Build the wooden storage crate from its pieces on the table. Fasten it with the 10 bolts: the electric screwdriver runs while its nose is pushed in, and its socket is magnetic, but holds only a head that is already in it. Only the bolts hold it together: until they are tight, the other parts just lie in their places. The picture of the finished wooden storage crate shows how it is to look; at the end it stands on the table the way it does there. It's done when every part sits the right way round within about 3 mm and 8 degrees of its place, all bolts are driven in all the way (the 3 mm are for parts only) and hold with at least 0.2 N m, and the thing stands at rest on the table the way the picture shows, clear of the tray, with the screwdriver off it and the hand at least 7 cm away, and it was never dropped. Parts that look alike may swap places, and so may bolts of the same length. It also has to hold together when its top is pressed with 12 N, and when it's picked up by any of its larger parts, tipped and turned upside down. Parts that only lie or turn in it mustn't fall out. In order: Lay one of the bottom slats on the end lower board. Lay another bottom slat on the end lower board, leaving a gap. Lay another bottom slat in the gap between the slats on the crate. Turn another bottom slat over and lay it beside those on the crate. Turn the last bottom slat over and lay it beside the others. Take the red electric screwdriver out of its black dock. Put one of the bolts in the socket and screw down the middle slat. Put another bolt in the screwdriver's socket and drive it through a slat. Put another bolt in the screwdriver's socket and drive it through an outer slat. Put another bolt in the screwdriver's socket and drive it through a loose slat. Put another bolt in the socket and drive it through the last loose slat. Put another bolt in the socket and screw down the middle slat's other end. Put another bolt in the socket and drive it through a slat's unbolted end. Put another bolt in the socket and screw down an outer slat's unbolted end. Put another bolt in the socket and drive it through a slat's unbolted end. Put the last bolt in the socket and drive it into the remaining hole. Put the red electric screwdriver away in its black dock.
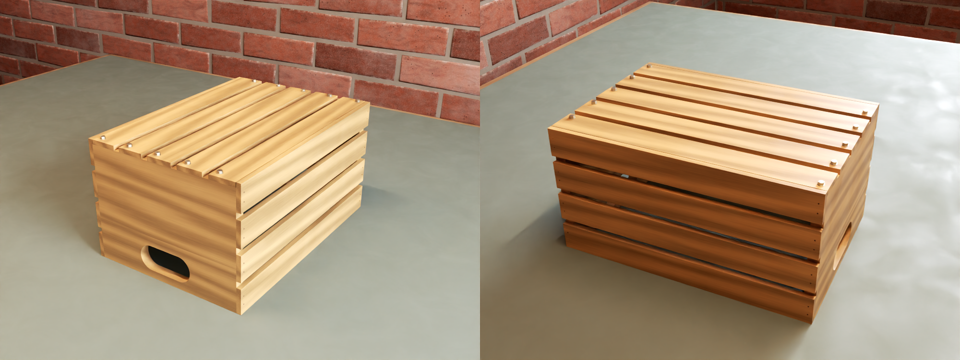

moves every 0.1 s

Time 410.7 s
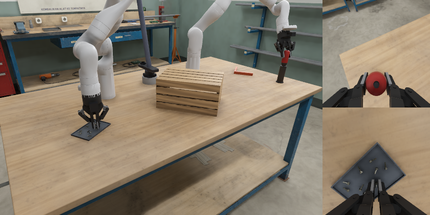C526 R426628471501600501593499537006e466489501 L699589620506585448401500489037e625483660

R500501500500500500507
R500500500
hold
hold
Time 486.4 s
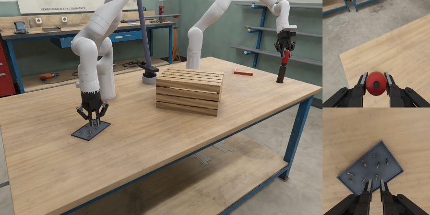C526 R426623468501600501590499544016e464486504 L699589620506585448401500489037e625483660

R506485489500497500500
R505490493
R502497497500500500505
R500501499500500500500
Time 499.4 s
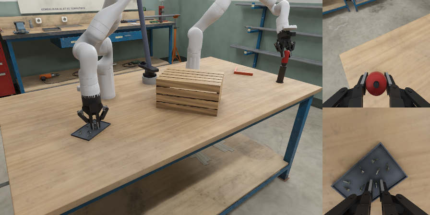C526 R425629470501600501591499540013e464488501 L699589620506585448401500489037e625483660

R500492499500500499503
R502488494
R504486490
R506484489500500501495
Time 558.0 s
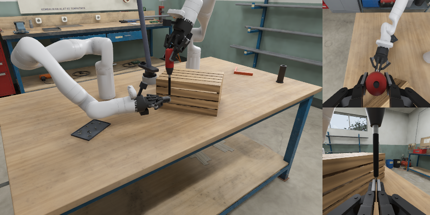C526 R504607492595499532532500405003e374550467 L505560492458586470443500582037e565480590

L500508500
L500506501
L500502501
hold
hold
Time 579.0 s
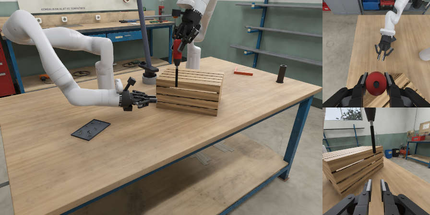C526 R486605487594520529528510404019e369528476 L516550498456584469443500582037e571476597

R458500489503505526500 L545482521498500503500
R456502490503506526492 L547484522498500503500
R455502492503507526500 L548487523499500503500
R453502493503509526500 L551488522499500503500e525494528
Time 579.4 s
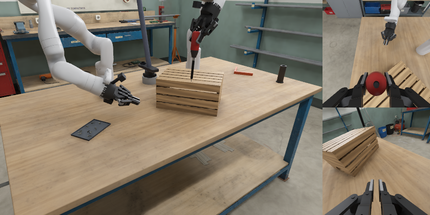C526 R469605484584549523514522403011e377497491 L533544506453582467443500582037e581470610

R452504493503509525500 L551490522499501503500
R452506492503510525500 L550491522498501502500
R453507492502510526500 L547493521498500502500
R454506493501511525500 L545496521499500503500
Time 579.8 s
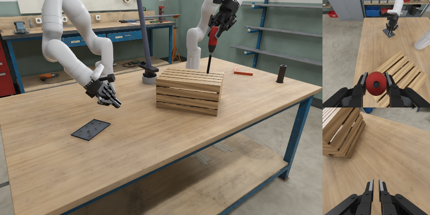C526 R449607481565575514490527404011e390478505 L554540515450579464443501582037e589468621

R456507494501511524500 L541499519499500503500
R459507494501510522500 L536502517499500502500
R463508494500510521500 L529504516499500501500e514502513
R466509495499510520500 L525505515499500501500
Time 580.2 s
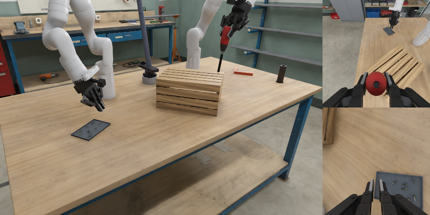C526 R432610479540591507466522408011e402470513 L570541522447576463443500582037e595468628

R469509496499510519500 L518506512500500501500
R471510497499510518500 L511507509
R475511496499509517500 L505505505
R478511496498508516500 L503503502
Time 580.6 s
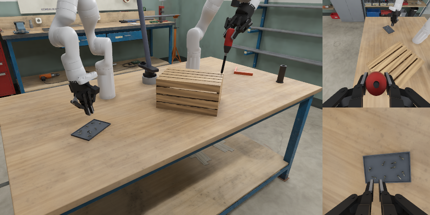C526 R419615478517599502449510415011e412468514 L576544526446576463443500582037e598469631

R481511496498507514500
R485511498498505511500 L500500500
R490512499499503507500
R494512499500502504500
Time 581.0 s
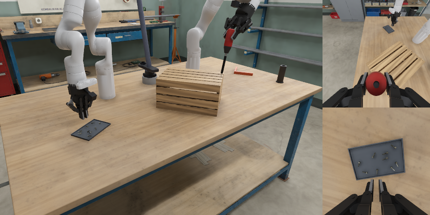C526 R412620477501600499441500419011e420469511 L576544526447576463443500582037e598469631

hold
hold
hold
R500501500
hold
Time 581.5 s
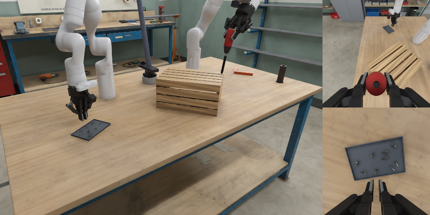C526 R412621476500600499441500420011e420471509 L576544526446576463443500582037e598469631

hold
hold
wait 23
L500502500
L499505500
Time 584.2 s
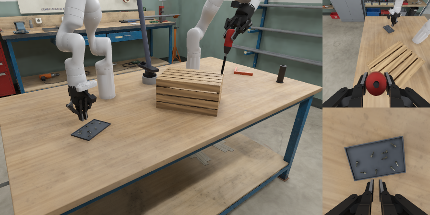C526 R412621477500600499441500420011e420471509 L576544526447576463443500582037e598469630

L499507500500500501500
L500505500
L501504501
L500502501
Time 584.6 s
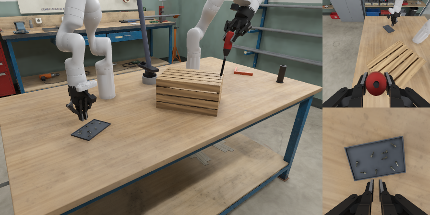C526 R412621477500600499441500420011e420471509 L575547526446575463443500582037e599469630

L500502500
hold
L497500498501500498500
L493500495503500495500
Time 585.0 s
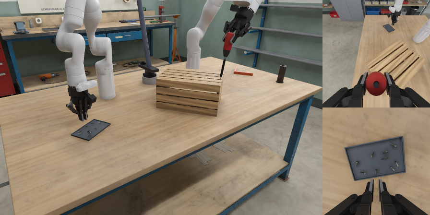C526 R412621477500600499441500420011e420471509 L575548526447577464443500582037e599469630

L490498493504500494500
L489498492505500494500
L490499492505500494500
L490499493504500494500
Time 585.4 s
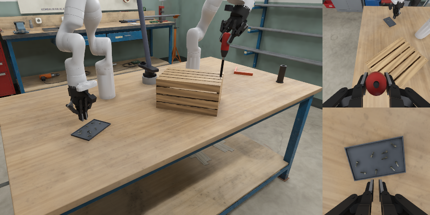C526 R412621477500600499441500420011e421471509 L570548522455584470443499582037e593469624

L494499496
hold
L500499500500500500500
hold
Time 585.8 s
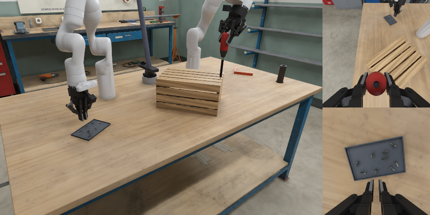C526 R412621477500600499441500420011e420471509 L569548522457585471443499582037e592469622

hold
L500499500
hold
L500503500
L500507500
L500507500
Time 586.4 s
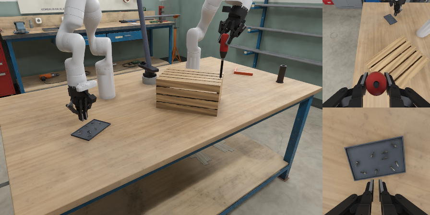C526 R412621477500600499441500420011e420471509 L569549522457585471443499582037e592469622

L500504500
L500505500
hold
hold
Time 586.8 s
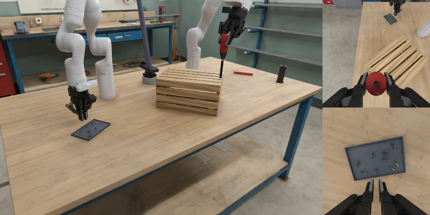C526 R412621477500600499441500420011e420471509 L569550522457586471443499582037e592469622

hold
hold
L500505500e496499498
L500506500
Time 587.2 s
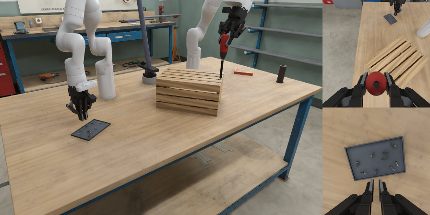C526 R412621477500600499441500420011e420471509 L569550522457586471443499582037e591469622

L500506500
hold
L500506500
hold
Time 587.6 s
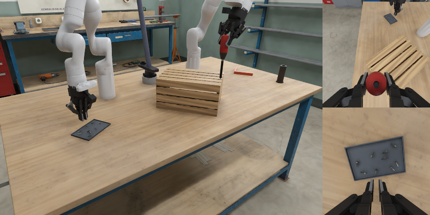C526 R412621477500600499441500420011e420471509 L569550522457586471443499582037e590468622

L500506500
L500506500
L500507500
hold
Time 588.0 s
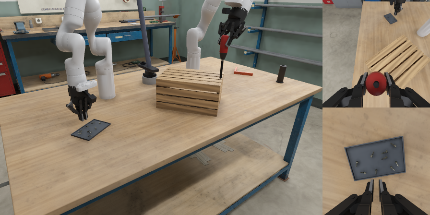C526 R412621477500600499441500420011e420471509 L569550522457586471443499582037e590468622

hold
hold
hold
hold
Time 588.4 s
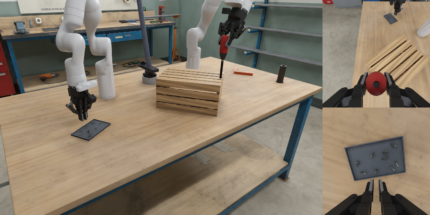C526 R412621477500600499441500420011e420471509 L569551522457586471443500582037e590468622

hold
L500506500
L500507500
hold
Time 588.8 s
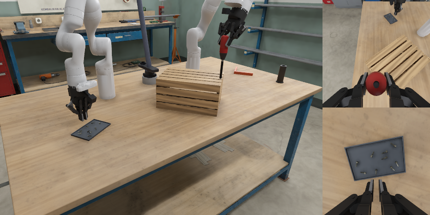C526 R412621477500600499441500420011e420471509 L569551522457586471443500582037e590468622

hold
hold
hold
L500507500
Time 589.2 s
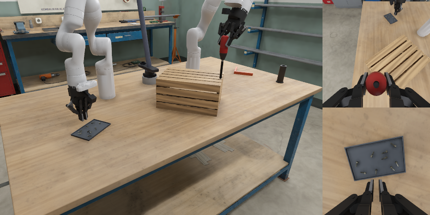C526 R412621477500600499441500420011e420471509 L569551522457586471443500582037e590468622

hold
hold
hold
hold
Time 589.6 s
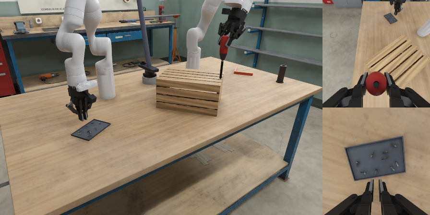C526 R412621477500600499441500420011e420471509 L569551522457586471443500582037e590468622

L500507500
hold
hold
hold
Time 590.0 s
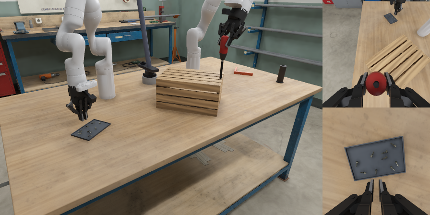C526 R412621477500600499441500420011e420471509 L569551522457586471443500582037e590468622

hold
hold
hold
hold
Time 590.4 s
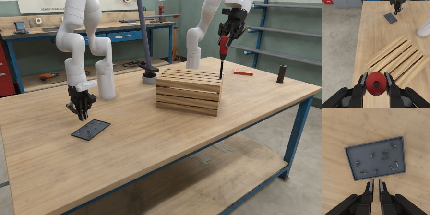C526 R412621477500600499441500420011e420471509 L569551522457586471443500582037e590468622

L500507500
hold
hold
hold
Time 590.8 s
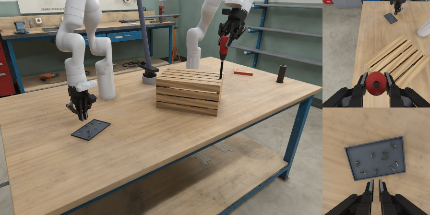C526 R412621477500600499441500420011e420471509 L569551522457586471443500582037e590469621

hold
L500507500
hold
hold
